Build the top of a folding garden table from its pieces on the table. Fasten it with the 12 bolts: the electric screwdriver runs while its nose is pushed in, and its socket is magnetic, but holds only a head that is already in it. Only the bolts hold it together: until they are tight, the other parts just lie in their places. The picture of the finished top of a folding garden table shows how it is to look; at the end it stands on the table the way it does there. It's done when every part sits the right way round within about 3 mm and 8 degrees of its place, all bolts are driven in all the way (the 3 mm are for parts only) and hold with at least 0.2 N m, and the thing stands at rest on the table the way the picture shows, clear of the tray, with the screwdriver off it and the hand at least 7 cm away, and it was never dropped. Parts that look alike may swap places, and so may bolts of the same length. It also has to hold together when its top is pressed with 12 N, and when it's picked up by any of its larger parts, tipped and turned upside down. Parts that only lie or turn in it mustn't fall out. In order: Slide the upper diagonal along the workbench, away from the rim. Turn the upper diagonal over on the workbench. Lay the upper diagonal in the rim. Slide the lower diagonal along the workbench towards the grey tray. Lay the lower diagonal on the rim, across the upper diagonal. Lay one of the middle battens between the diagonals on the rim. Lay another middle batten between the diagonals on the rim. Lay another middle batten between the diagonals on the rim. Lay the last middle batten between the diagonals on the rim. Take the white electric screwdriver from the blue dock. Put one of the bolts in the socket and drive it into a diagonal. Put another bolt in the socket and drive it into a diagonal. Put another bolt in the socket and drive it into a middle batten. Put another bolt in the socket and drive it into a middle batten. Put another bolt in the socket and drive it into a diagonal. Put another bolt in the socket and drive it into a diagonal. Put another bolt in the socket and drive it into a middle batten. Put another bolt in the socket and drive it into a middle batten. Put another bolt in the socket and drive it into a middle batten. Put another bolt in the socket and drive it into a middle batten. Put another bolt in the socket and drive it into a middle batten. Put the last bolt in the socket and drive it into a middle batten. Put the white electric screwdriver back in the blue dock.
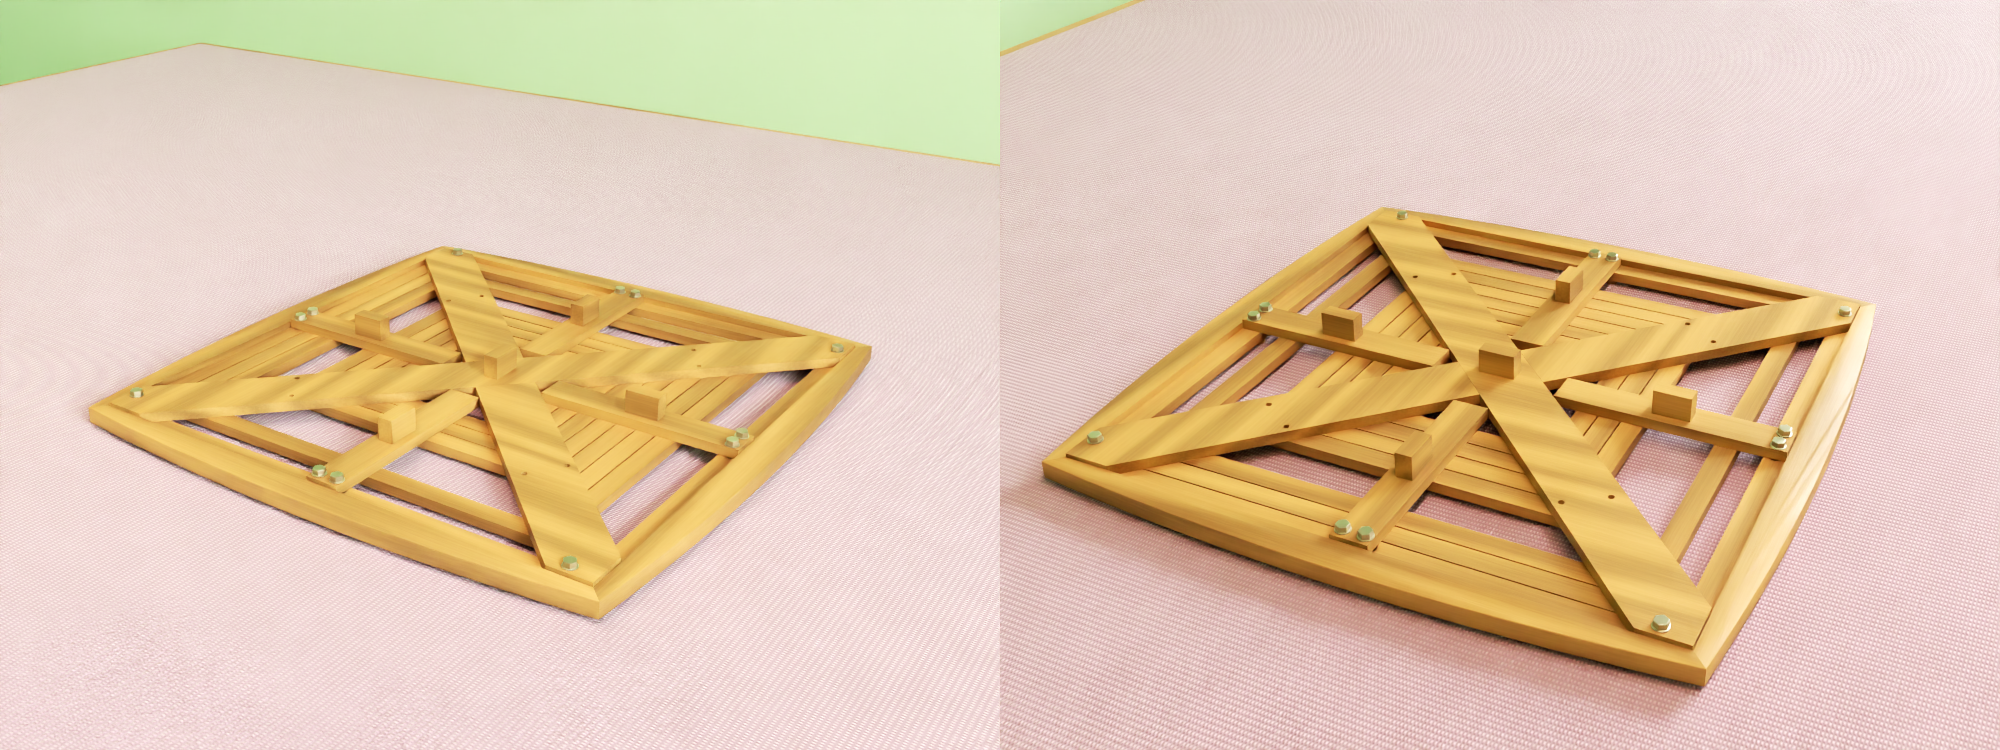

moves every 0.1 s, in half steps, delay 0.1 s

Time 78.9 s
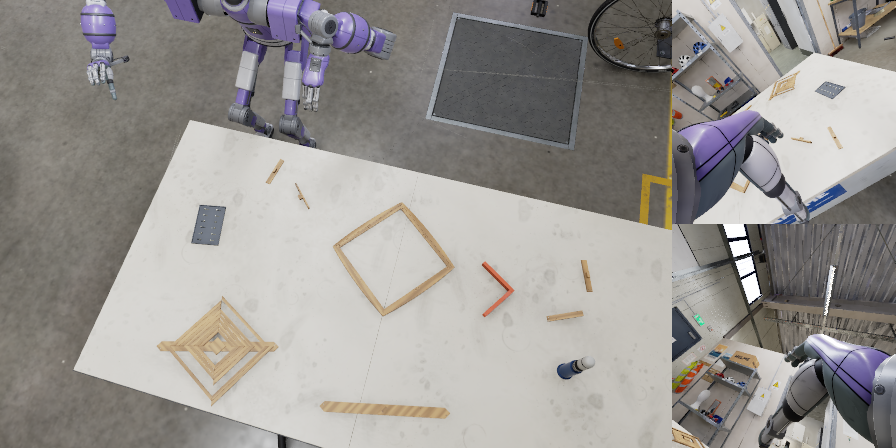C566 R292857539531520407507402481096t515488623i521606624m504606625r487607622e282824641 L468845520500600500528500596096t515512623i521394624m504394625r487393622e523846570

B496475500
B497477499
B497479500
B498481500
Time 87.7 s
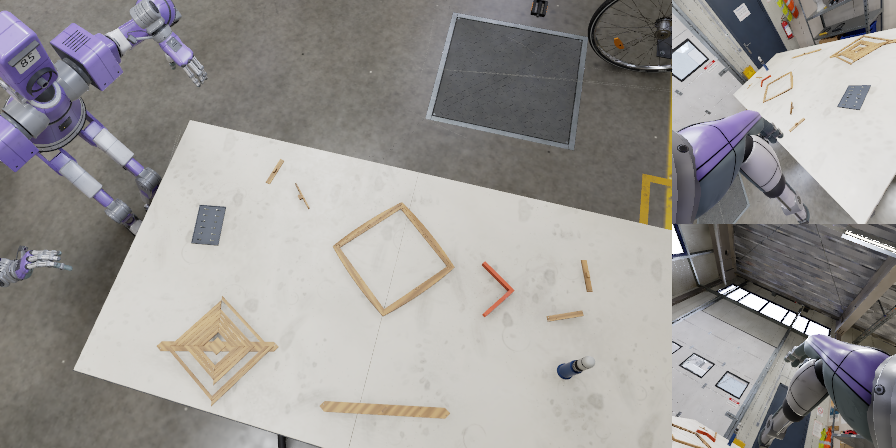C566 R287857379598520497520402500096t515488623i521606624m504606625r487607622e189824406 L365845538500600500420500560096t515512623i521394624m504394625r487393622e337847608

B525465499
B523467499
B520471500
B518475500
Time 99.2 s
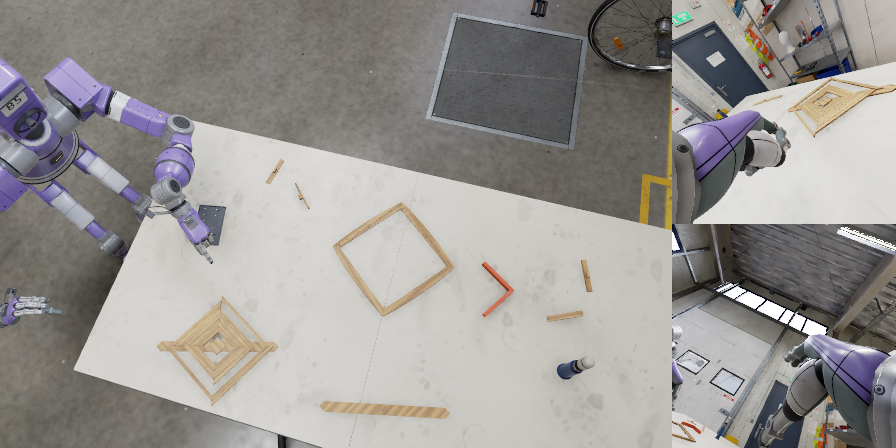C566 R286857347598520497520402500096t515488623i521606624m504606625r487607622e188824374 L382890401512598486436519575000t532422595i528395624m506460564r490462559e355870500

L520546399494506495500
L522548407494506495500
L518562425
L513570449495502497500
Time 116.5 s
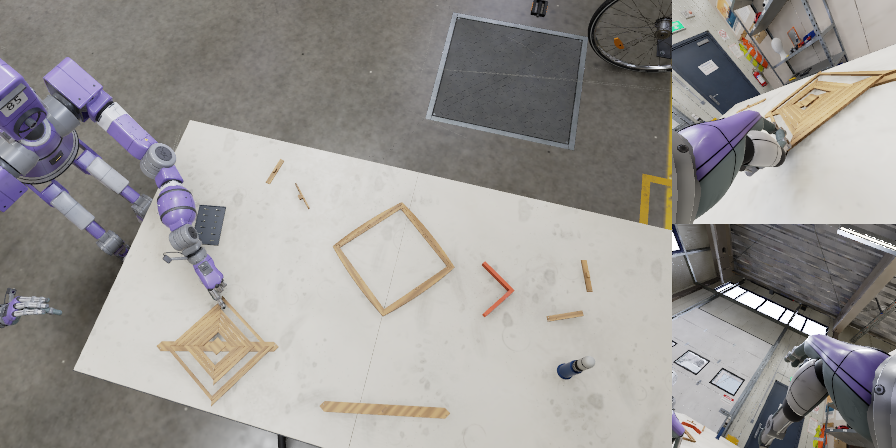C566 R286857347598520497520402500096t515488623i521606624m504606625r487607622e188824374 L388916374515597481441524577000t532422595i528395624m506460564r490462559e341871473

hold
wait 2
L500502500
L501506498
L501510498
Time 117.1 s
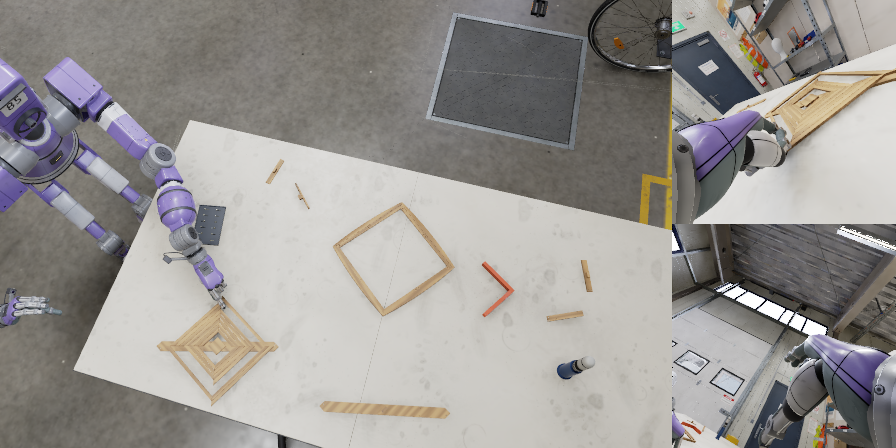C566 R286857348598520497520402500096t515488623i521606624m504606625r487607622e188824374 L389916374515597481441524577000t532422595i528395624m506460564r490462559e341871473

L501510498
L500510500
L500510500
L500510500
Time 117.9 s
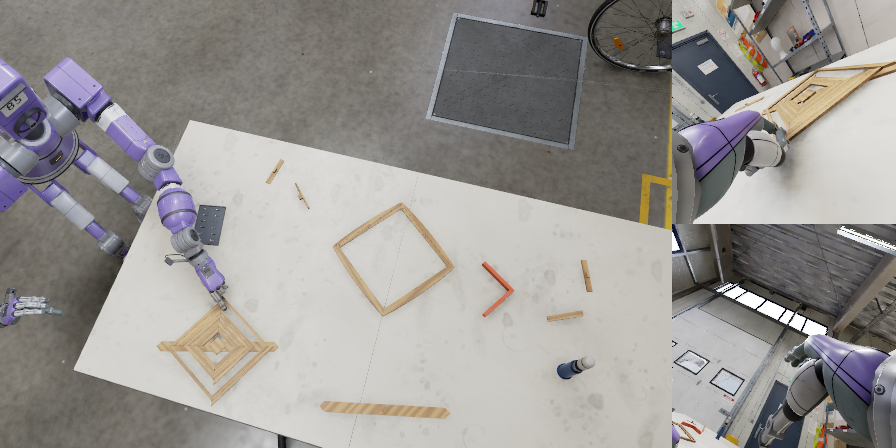C566 R286857348598520497520402500096t515488623i521606624m504606625r487607622e188824374 L389920374515597481441524577000t532422595i528395624m506460564r490462559e340871472

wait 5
B498500500
B497499500
B495499500
B494498500
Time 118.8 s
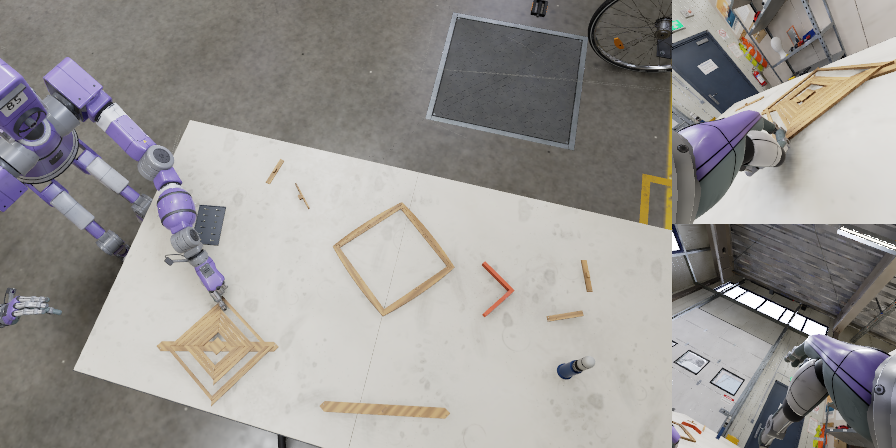C566 R285857348598520497520402500096t515488623i521606624m504606625r487607622e187824375 L388920375515597481441524577000t532422595i528395624m506460564r490462559e339871472

B493498500
Li501496498 B492498500
Li502496497 B490498500
Li502495497 B489497500
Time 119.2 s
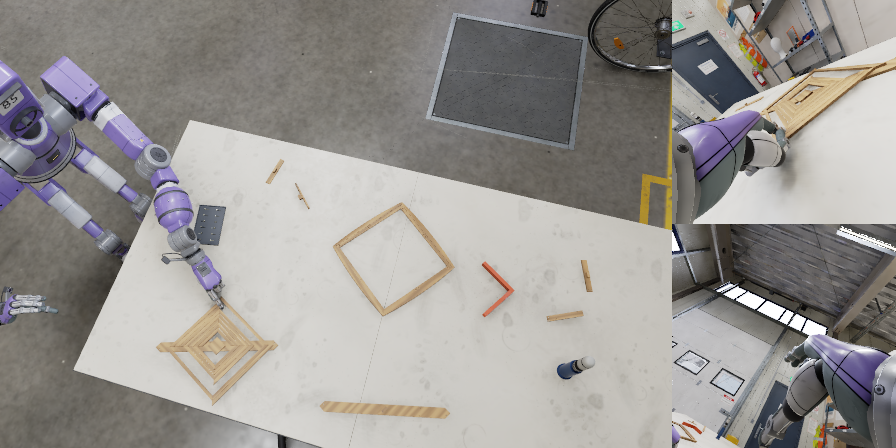C566 R282857349598520497520402500096t515488623i521606624m504606625r487607622e183824376 L385920376515597481441524577000t532422595i528394624m506460564r490462559e335871474

Li502495496 B488497500
B487496500
Li501497496 B486496500
Li501498496 B485496500
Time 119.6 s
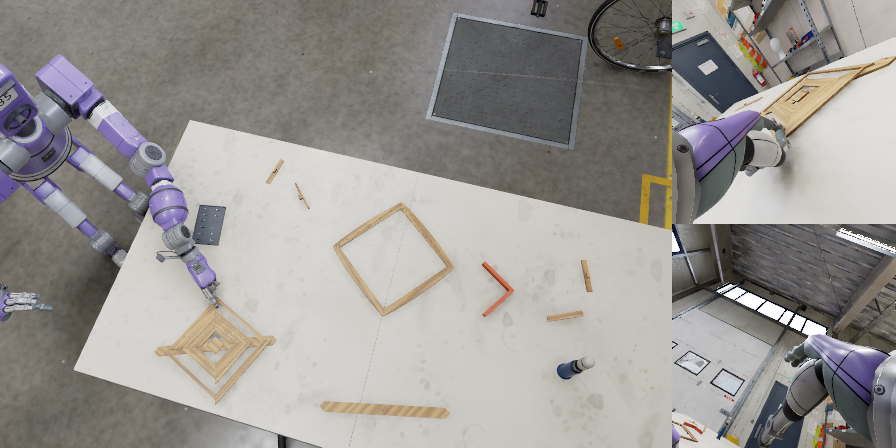C566 R278857351598520497520402500096t515488623i521606624m504606625r487607622e180824378 L381920377515597481441524577000t532422595i529390621m506460564r490462559e332871475

Li501499498 B485496500
Li500501501 B484496500
Li500499502 B484496500
Li499501502 B483496500
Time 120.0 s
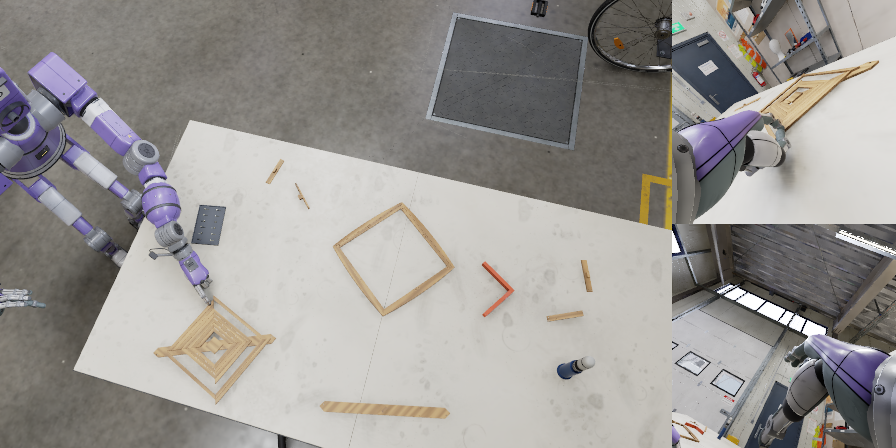C566 R271857354598520497520402500096t515488623i521606624m504606625r487607622e172824381 L374920380515597481441524577000t532422595i530388619m506460564r490462559e324871478

Li499502502 B483496500
B483496499
B483496499
B483495500
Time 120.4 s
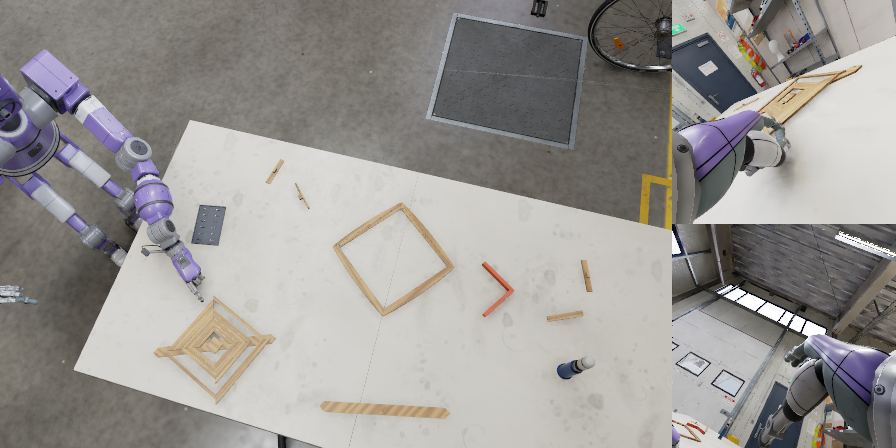C566 R264857356598520497520402500096t515488623i521606624m504606625r487607622e165824384 L367920383515597481441524577000t532422595i529389621m506460564r490462559e317871481

B484495500
B484496500
B484496500
B485496500
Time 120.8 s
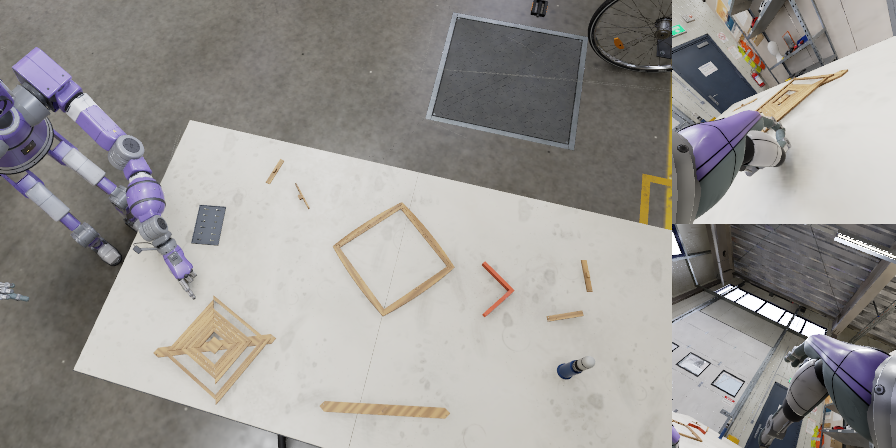C566 R258857358598520497520402500096t515488623i521606624m504606625r487607622e160824386 L361920385515597481441524577000t532422595i529390621m506460564r490462559e312871483

B486496500
B487497500
B487497500
B489497500
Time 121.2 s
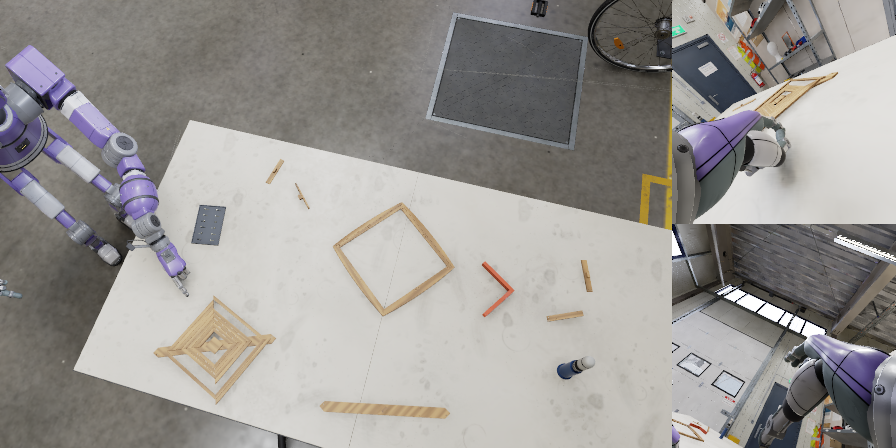C566 R253857361598520497520402500096t515488623i521606624m504606625r487607622e154824388 L355920387515597481441524577000t532422595i529390621m506460564r490462559e307871485

B490497500
B491498500
B492498500
B493498500
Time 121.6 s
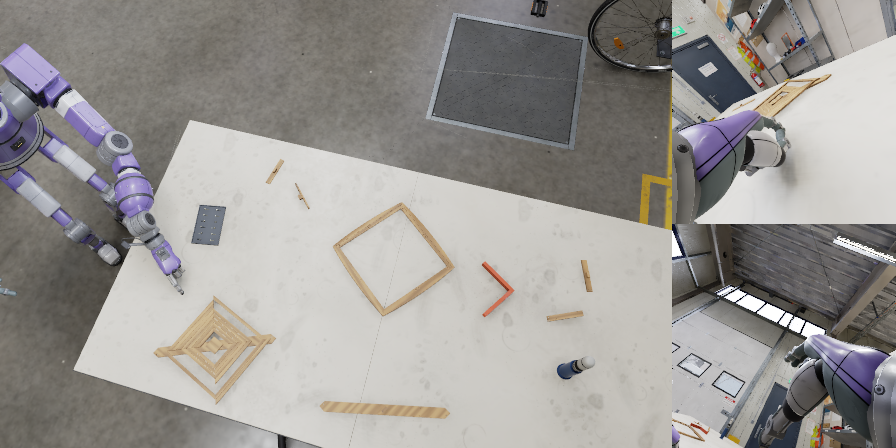C566 R248857363598520497520402500096t515488623i521606624m504606625r487607622e149824390 L351920389515597481441524577000t532422595i529390621m506460564r490462559e302871487

B494499500
B496499500
B498499500
hold
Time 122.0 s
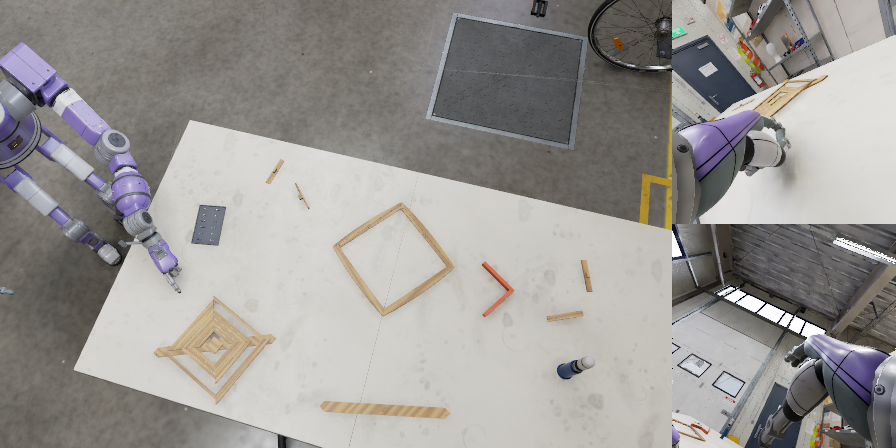C566 R246857364598520497520402500096t515488623i521606624m504606625r487607622e148824391 L349920390515597481441524577000t532422595i529390621m506460564r490462559e300871488

hold
hold
hold
hold
hold
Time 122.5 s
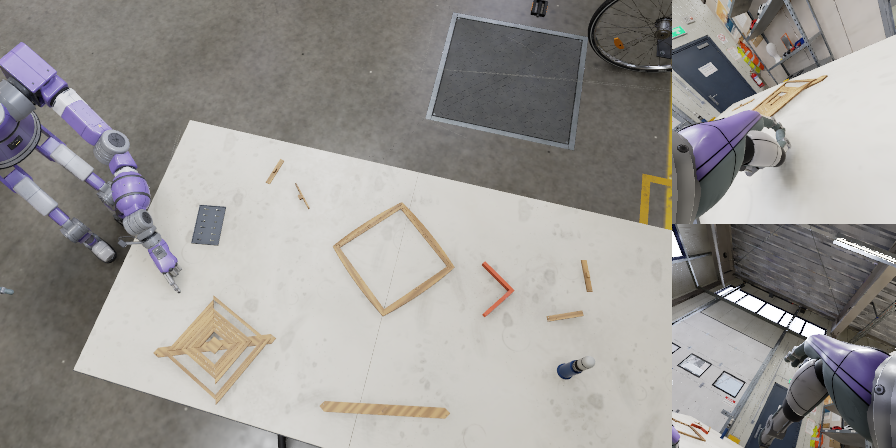C566 R246857364598520497520402500096t515488623i521606624m504606625r487607622e148824391 L349920390515597481441524577000t532422595i529390621m506460564r490462559e300871488

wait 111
L500494500
L500480500
L500468500
L500464500
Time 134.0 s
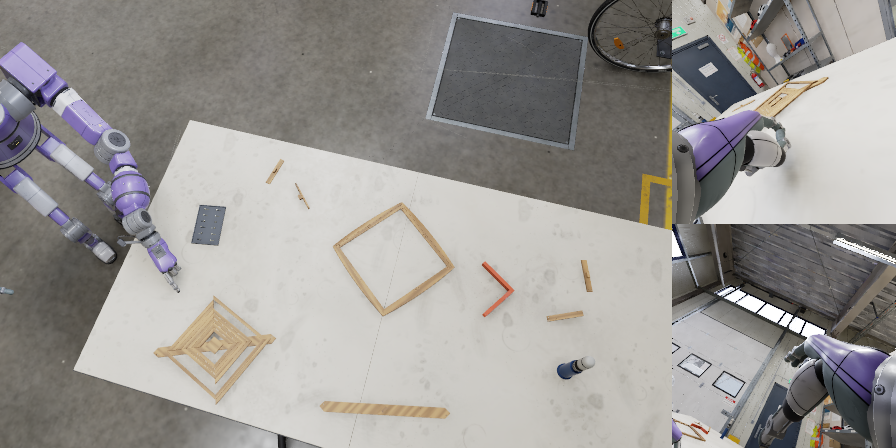C566 R246857364598520497520402500096t515488623i521606624m504606625r487607622e148824391 L349917390515597481441524577000t532422595i529390621m506460564r490462559e300871488

L500472500
L500484500
L500496500
hold
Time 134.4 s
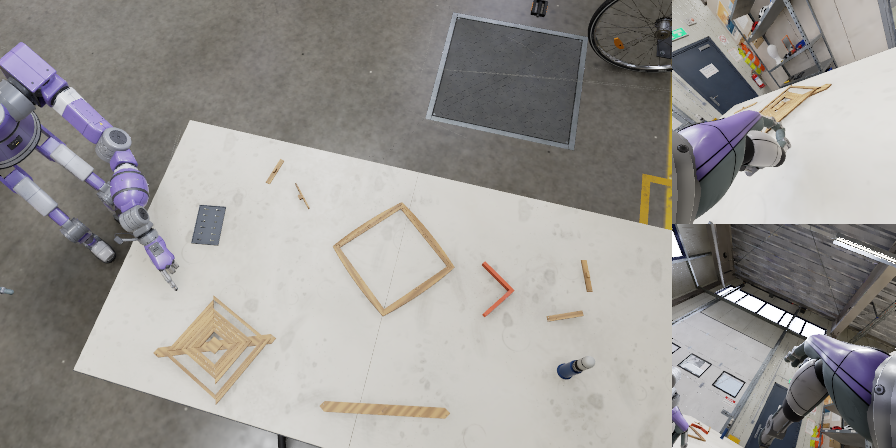C566 R246857364598520497520402500096t515488623i521606624m504606625r487607622e148824391 L348913390515597481441524577000t532422595i529390621m506460564r490462559e302870489

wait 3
B504501500
B515504500
B530508500
B544511500
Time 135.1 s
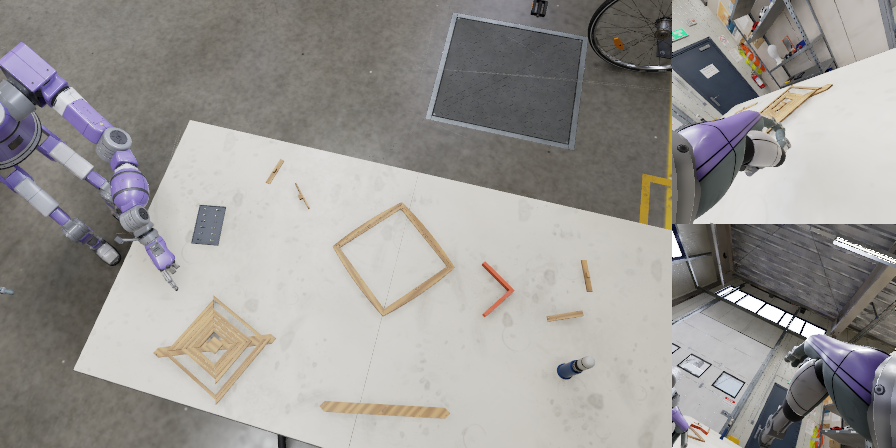C566 R248856363598520497520402500096t515488623i521606624m504606625r487607622e153824389 L351912389515597480441525577000t532422595i529390621m506460564r490462559e307870487

B554514500
B556514499
B552513499
B541510500
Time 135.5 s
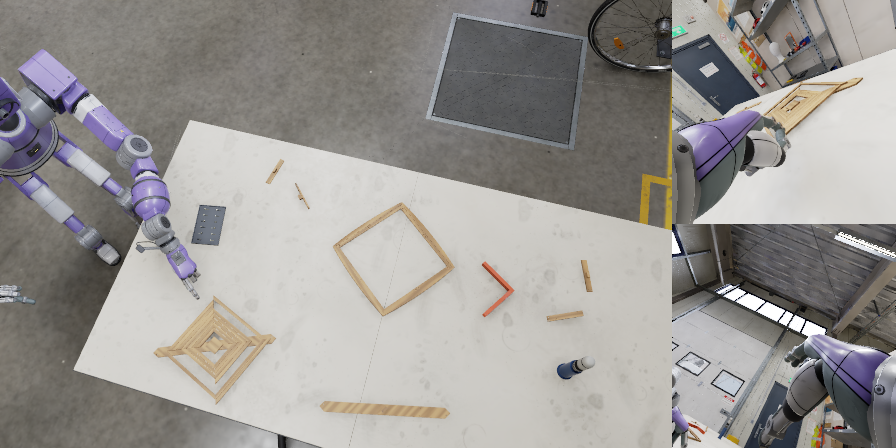C566 R270857354598520497520402500096t515488623i521606624m504606625r487607622e174824380 L373913380515597481441524577000t532422595i529390621m506460564r490462559e328870478

B526507500
B511503500
hold
hold
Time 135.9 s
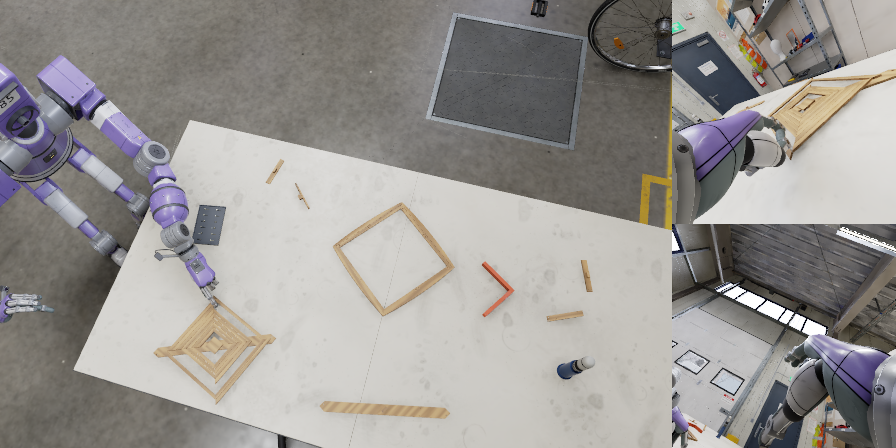C566 R280857349598521497521402500096t515488623i521606624m504606625r487607622e181824377 L382913376514597481441524577000t532422595i529390621m506460564r490462559e335870475

hold
hold
hold
hold
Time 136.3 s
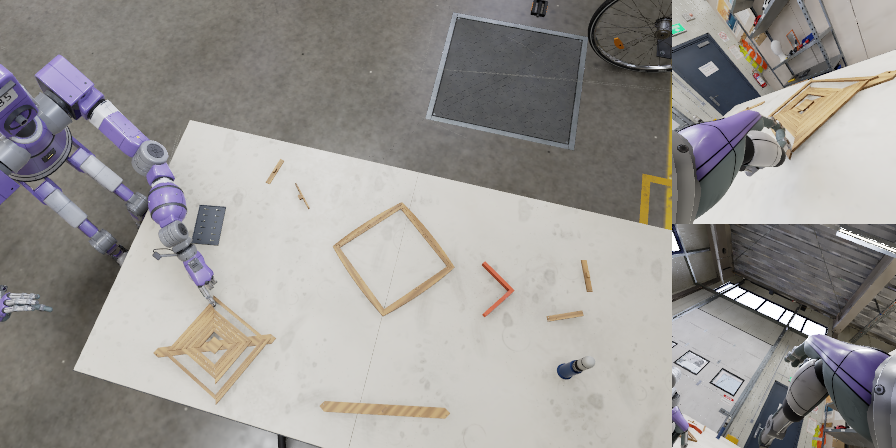C566 R279857350598520497520402500096t515488623i521606624m504606625r487607622e180824377 L381913376515597481441524577000t532422595i529390621m506460564r490462559e335870475

hold
hold
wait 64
L503512499
L504528497
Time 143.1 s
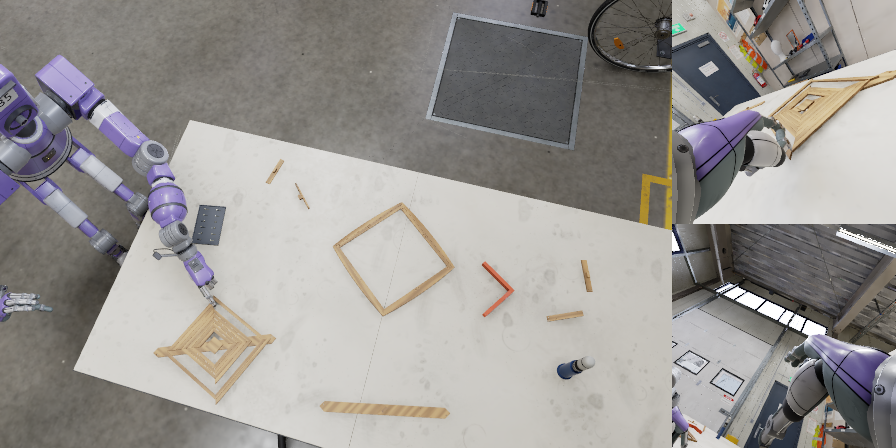C566 R279857350598520497520402500096t515488623i521606624m504606625r487607622e181824377 L382913376515597481441524577000t532422595i529390621m506460564r490462559e335870475

L504534497
L501532498
L500520500
hold
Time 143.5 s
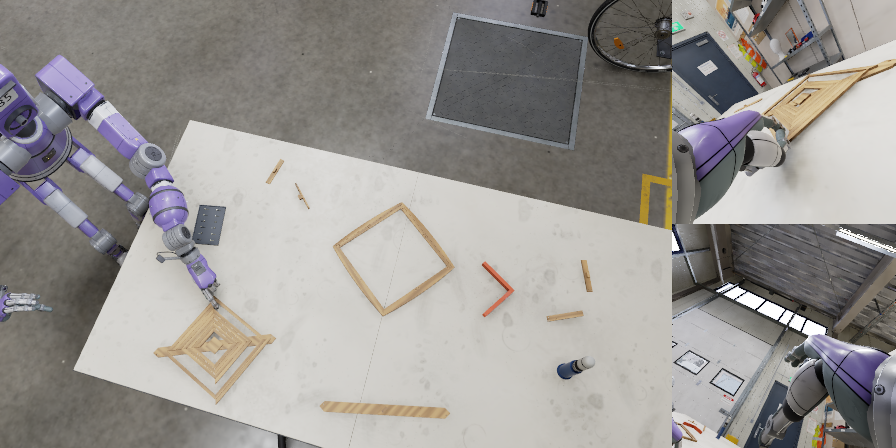C566 R279857350598520497520402500096t515488623i521606624m504606625r487607622e181824377 L382919376515597481441524577000t532422595i529390621m506460564r490462559e332871473

hold
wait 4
L500504500
L502506501
L500508500
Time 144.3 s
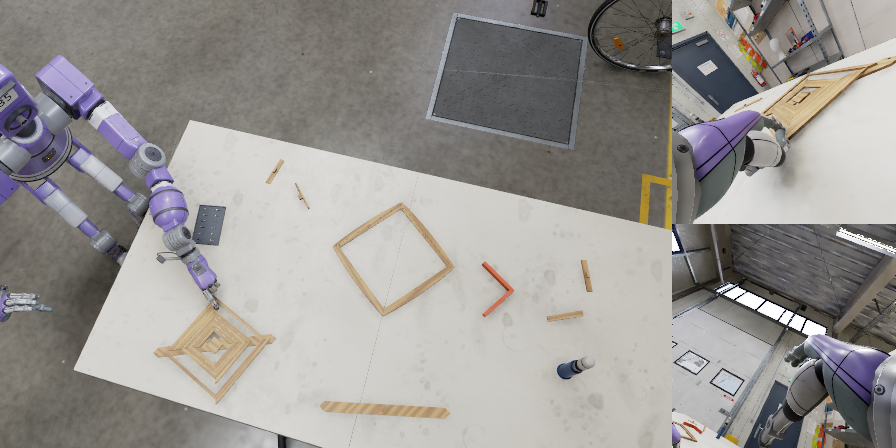C566 R279857350598520497520402500096t515488623i521606624m504606625r487607622e181824377 L382920376515597481441524577000t532422595i529390621m506460564r490462559e332871473

L500508500
L500508500
L500508500
L500508500i500501500
